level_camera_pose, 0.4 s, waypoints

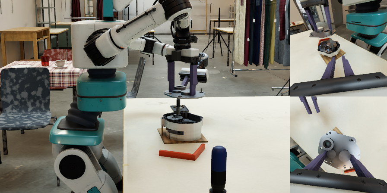R 141 326 1618, 0 100 0, 70 0 -72, 96. L 169 390 1845, -40 50 -77, -89 0 46, 27. Base. Camera 519, 0 21 98, 100 1 0
R535581654500600500570500428096 L542598711460550423411500546027 B500500500

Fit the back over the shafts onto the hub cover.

R534581659499600500566501425086 L542597711
